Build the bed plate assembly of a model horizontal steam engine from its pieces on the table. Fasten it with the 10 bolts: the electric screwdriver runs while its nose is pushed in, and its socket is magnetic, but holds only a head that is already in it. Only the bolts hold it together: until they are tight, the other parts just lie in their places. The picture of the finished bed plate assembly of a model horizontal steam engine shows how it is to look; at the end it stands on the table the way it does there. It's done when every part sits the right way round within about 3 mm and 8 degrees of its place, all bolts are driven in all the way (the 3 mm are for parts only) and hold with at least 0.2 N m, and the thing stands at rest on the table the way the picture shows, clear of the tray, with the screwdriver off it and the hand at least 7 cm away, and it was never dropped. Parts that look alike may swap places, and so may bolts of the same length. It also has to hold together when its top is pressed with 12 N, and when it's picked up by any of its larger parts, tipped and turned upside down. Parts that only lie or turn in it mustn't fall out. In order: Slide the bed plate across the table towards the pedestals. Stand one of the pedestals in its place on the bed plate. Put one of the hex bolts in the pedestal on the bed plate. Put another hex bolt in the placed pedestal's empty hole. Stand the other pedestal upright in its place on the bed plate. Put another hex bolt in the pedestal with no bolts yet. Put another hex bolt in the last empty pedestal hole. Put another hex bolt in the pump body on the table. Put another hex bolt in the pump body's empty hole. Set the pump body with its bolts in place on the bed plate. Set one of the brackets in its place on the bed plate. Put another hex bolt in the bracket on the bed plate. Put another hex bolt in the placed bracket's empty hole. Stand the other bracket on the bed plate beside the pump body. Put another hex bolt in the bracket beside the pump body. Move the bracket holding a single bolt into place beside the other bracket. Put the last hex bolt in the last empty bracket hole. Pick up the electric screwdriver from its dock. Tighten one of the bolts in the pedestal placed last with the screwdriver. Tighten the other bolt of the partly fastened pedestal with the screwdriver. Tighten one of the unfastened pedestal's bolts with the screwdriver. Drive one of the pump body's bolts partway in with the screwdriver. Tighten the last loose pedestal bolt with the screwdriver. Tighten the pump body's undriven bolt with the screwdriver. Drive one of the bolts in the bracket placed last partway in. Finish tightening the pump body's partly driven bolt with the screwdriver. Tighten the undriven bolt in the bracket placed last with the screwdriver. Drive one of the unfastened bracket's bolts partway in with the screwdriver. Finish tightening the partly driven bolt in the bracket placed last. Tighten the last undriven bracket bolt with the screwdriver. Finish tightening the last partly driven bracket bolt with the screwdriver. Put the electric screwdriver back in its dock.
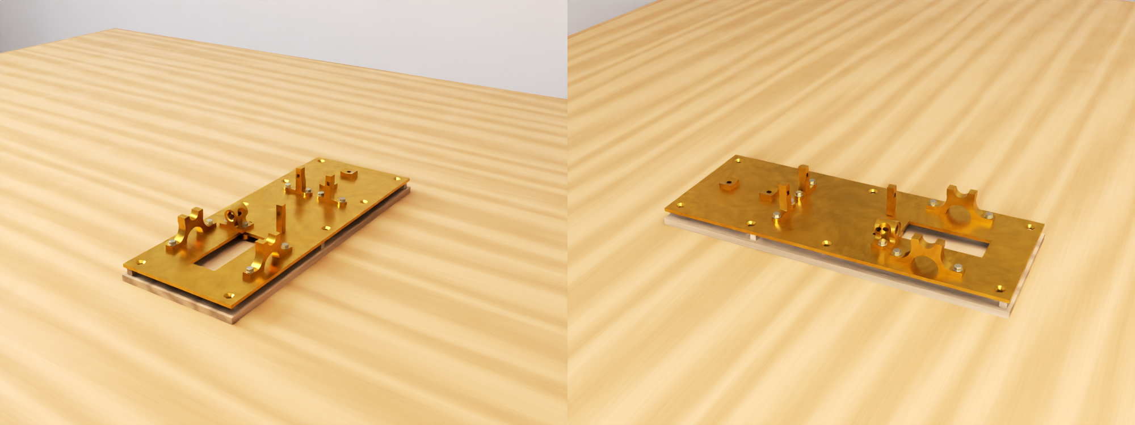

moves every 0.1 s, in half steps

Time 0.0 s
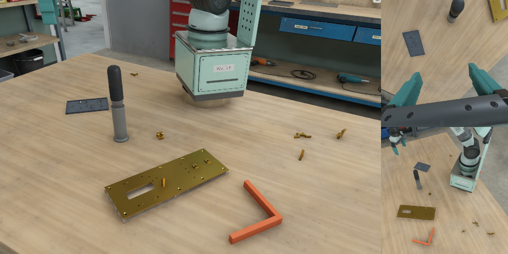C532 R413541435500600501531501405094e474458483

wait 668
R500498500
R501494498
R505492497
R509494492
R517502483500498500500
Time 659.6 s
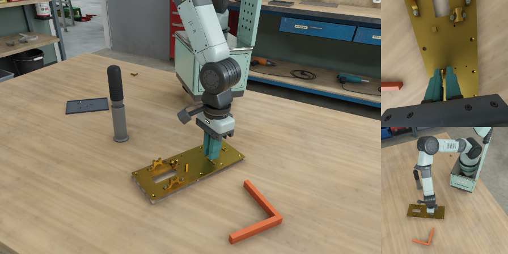C532 R517619402499600501442498582011e488494438

R502488501
R496476502499502502500
R488464505
R474456509498504506500
R460456516496508507500
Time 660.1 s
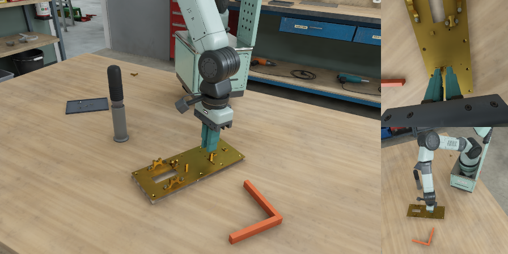C532 R515613402498600500443498582011e487487441

R444460524494512510500
R426464535491514514507
R418472546490516518500
R415484552489518519500
R415492554491518521500
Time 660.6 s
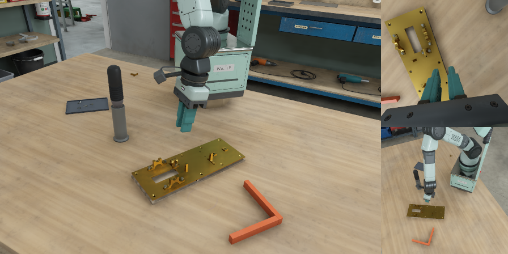C532 R495604413483598493456499590018e490473451

R419498557492518522500e534476510
R421498557492518522500
R427496556492520522500
R428494555492520522500
R431496552494518523500
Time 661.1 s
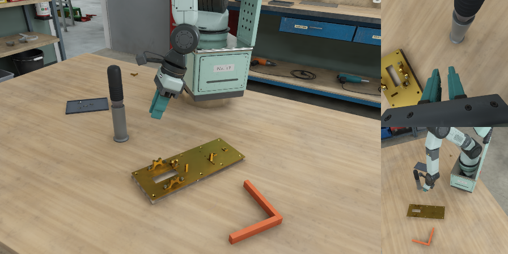C532 R474602428463592490472499596018e495469453

R430498553495520525500
R430500556495520525500
R429502558496518523500
R426504558496518523500
R424502557498520524500
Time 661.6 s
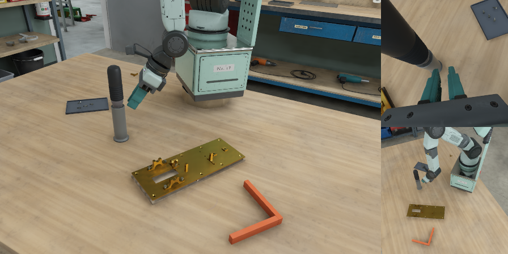C532 R457602441444583494488499599018e486473452

R426500558499518523500
R430500559499518523500
R430500562499520526500
R432500560501518524500
R429498563502518523500
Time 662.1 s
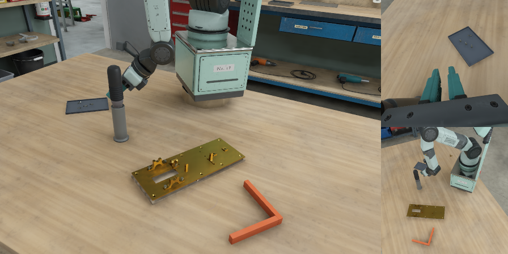C532 R436603458426567505507500600018e476482451

R426504566504518524500
R428510565504518524500
R431520564505518522500e461564488
R439530561505516519500
R448540553504514517500
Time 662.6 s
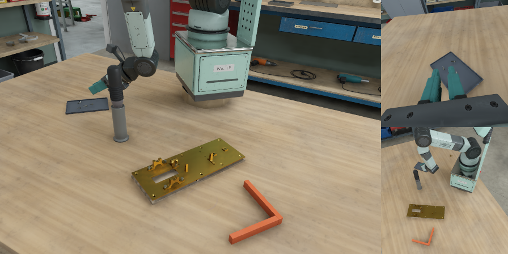C532 R418606474417552519522500598018e465497449

R458546544503510513500
R472548534502506510500
R489546519501504506500
R497534510
R500516503
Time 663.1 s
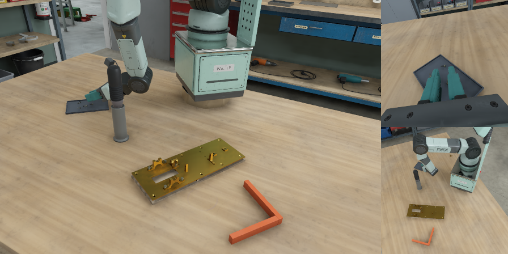C532 R410618483414544526529500596018e458514448

hold
hold
hold
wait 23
R500504500
R499512502
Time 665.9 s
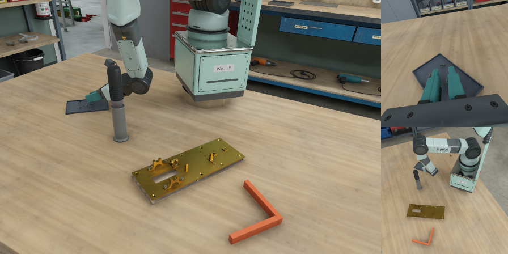C532 R410619483414544526529500596018e458514448

R499516502
R500516500
R500512500
R500508500
R500506500
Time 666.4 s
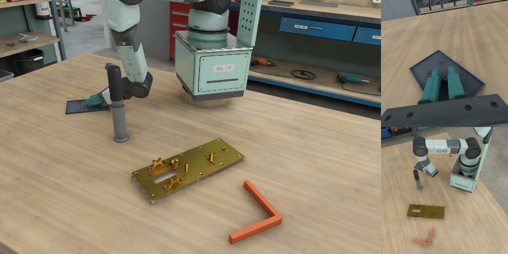C532 R410623484414544526529500596018e457518447

hold
hold
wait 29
R500500500502500501482
hold
hold
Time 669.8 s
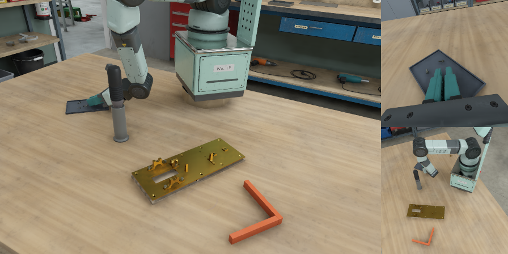C532 R410623483414543526529500596009e457519447

hold
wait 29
R500498500
R503492500
R507482498500502497500
R515470492498502496500
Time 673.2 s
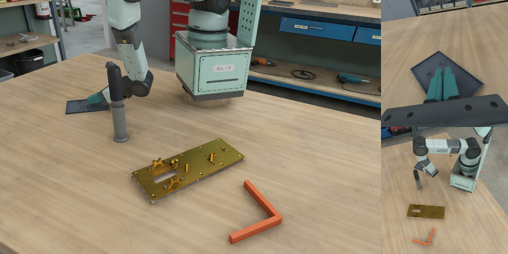C532 R411620483415545527530500595006e458516447

R527460486498504493500
R542454475496506489500
R557454466496508486500
R571456458494510482500
R581462456493512481500
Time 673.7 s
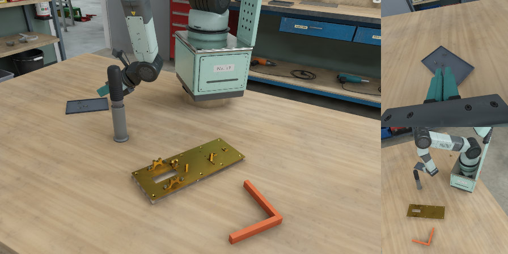C532 R426608475422556530536500593006e466497448

R587474455491512480500
R587486458491512477500
R585496464489512475500
R581502471490512478500
R577504473490512478500
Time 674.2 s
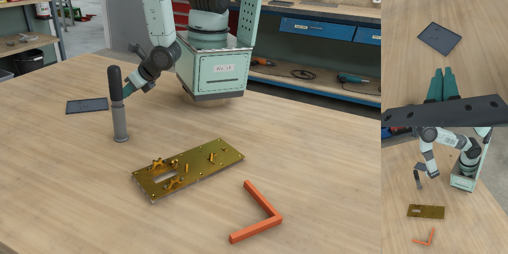C532 R448606465438572531545500589006e475483450

R571502474488512477500
R566500474488514477500
R562498476487514478500
R557500475487512478500
R554502472485512480500
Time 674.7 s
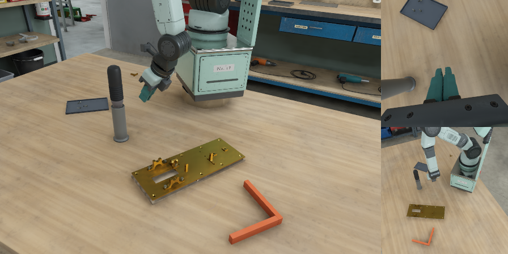C532 R465606458458586528555500583006e478476455

R548500467485512480500
R545500462485512480500
R544500456485512480500
R544500453485512480500
R545500449484512482500
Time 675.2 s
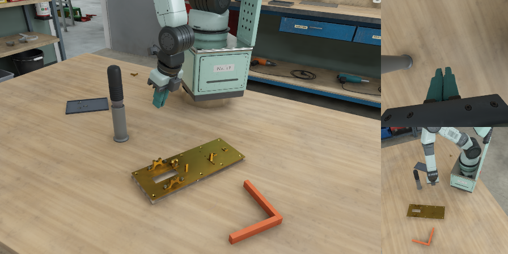C532 R477606449475595520564500577006e476473458

R543500445484512482500
R544500438484512482500
R545502433483512483500
R549502429481512482500
R549502429481512482500
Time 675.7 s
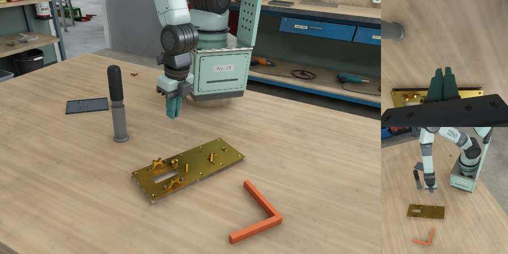C532 R490606430495600505573500569006e475474458

R553500427480512483500
R556500430482510485500
R562504429482510485500e513516475
R562514435483510486500
R561524442483510489500
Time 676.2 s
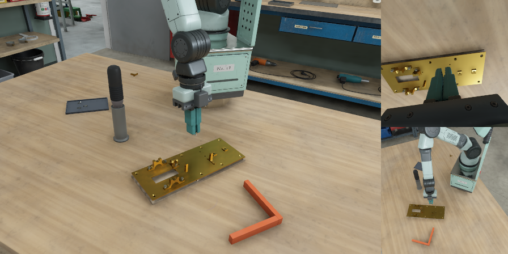C532 R505607413507599491579500562006e477478453

R554532454486508491500
R540536468490506494500
R527536481494504495500
R515530489497502497500
R504522495
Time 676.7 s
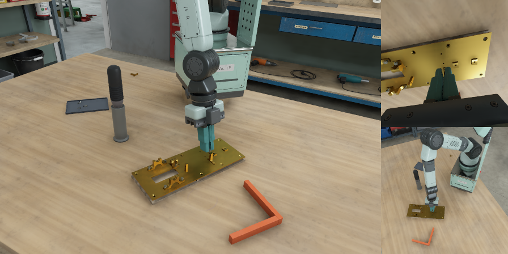C532 R515617405512598482582500558006e492483442

R498516499
R497512500
R499510502
R499508502
R500504500
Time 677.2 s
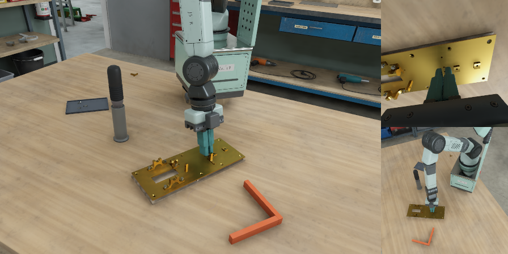C532 R514620405512598482582500558006e498485439

hold
hold
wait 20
R502500501
R502502501
R502504501
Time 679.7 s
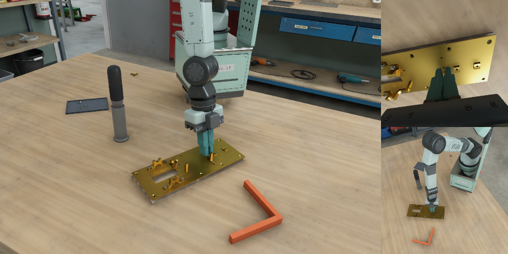C532 R514620406512598482582500558006e499485439

R500506500
R500506500
R500506500
R500504500
R500506500
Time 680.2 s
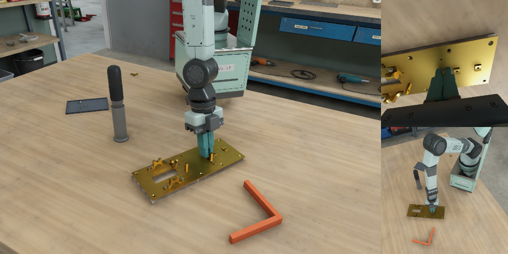C532 R514621406512598482582500558006e501486438

R500506500
R500506500
R498504499
R501502498
R501500498
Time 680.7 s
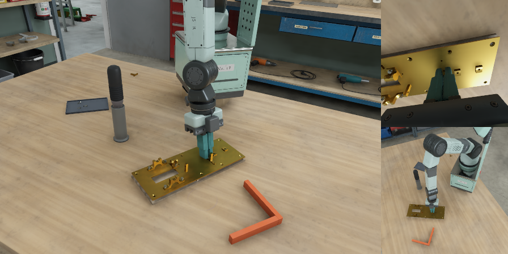C532 R514622406512598483582500558006e502486437

hold
hold
R500500500498500499500
hold
hold
Re486502501
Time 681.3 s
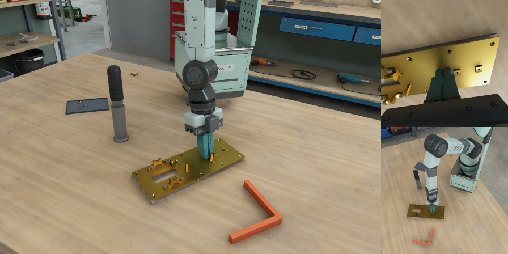C532 R514622406512598482582500558006e504486437

R500502500500500500515
R500502500500500500504
hold
hold
hold
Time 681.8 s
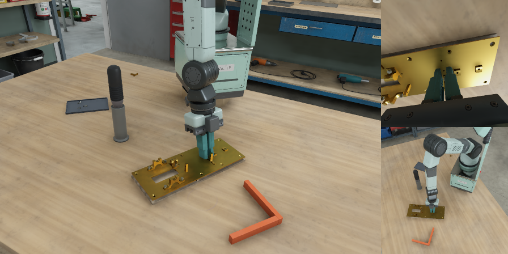C532 R514622406512598482582500558010e502486437

hold
hold
hold
hold
hold
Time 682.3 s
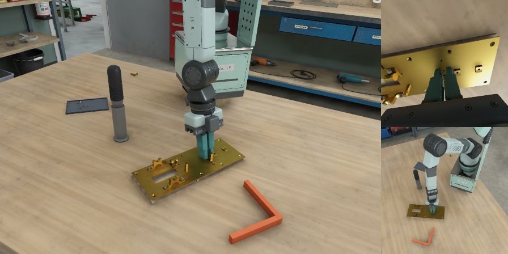C532 R514622406512598482582500558010e502486437

hold
hold
hold
hold
hold
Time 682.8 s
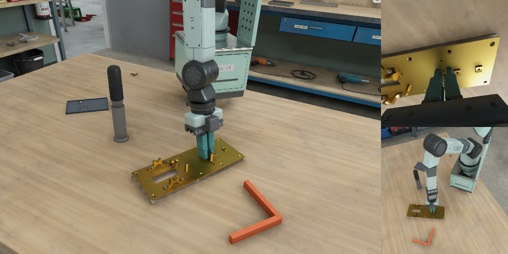C532 R514622406512598482582500558010e502486437

hold
hold
hold
hold
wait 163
R499498502
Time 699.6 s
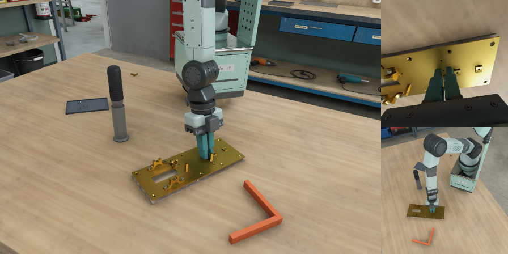C532 R514622406512598482582500558010e502486437

R496490505
R491478511500498500500
R483464517
R474456525502494501500
R462452533502492501500
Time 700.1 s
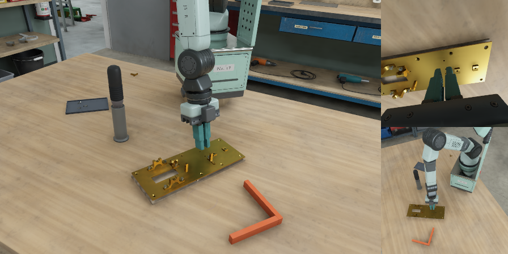C532 R511616409512598482580501559010e495480443

R450452547503490503508e413464563
R443458559503486503500
R438470565505484504500
R438484568507484504500
R444494568509484505500
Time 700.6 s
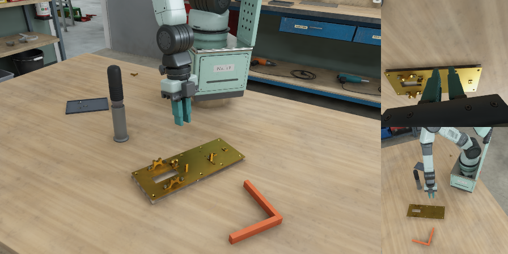C532 R496606424511599487572501569018e474473460

R447500570509484508500
R449500567508484509500
R452500561509486511500
R454500555511486512500
R456500552511484515500
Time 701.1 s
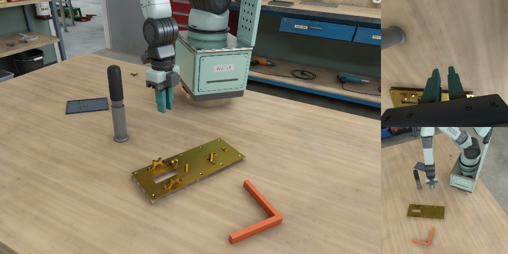C532 R482606441504600497562501579018e468470469

R456500549513484516500
R456500544513484516500
R454500540512484517500
R454500537512484520500
R451502534513484522500
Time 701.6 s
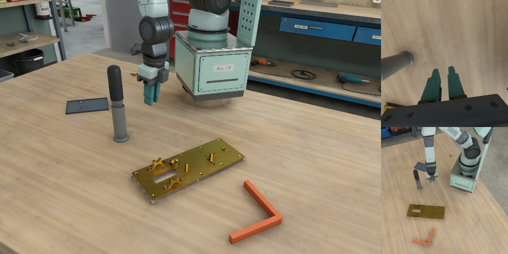C532 R469606453487599507549500587018e471468468

R450502529512486523500
R448500525512486523500
R440500522512484526500
R435500521513484529500
R431498523511484530500
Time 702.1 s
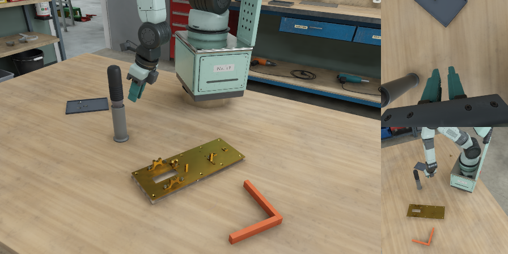C532 R454606460464592514536500593018e472471464

R426498527510484532500
R422498528510484532500
R418498530510484535500
R412500531509484536500
R408506532508484538500
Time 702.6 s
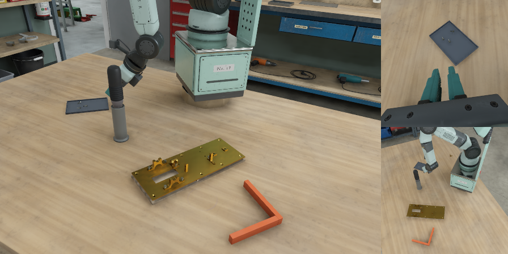C532 R432605467436575514521500598018e466480460

R407516537506486539500
R411524541506486539500
R420534543505488535500
R433540540504490529500
R453544531502492523500
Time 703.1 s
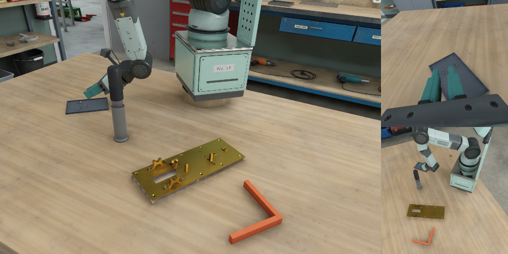C532 R412612476415553509511500599018e452503457

R471538520501494514500
R487522510
R497506503500500503500
R500500500
hold
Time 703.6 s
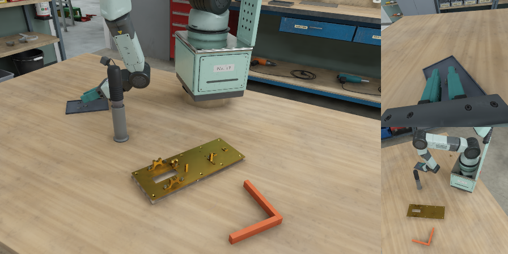C532 R407618480411545506507500600018e449513457

hold
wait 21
R497512500
R496524499502498501500
R496524499
R498516499
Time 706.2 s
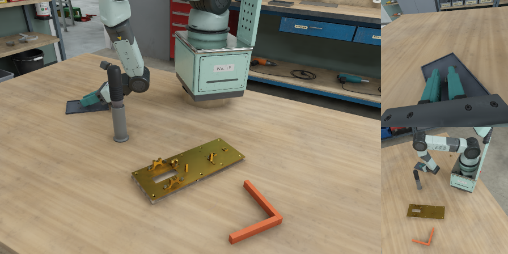C532 R406622479410544506506499600018e449517456

R500510500
R500508500
R500504500
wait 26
R500500500500500500482
hold
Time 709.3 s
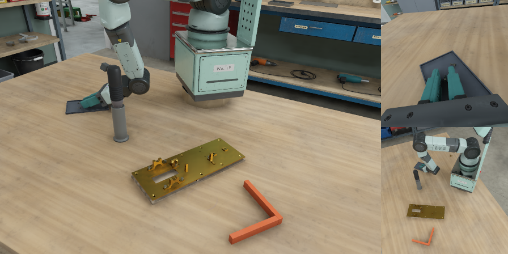C532 R406623480410544506506499600018e448519456

hold
hold
hold
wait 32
R501494498
R501488498
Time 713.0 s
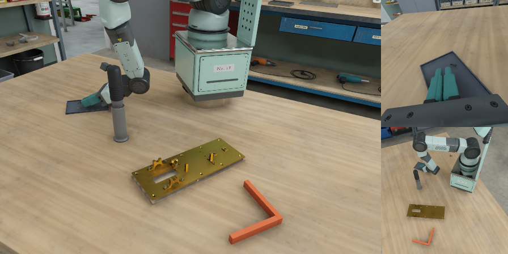C532 R406622479410544506506499600006e449518456

R501480498
R500472500
R500460500
R500452500
R500446500500502500500
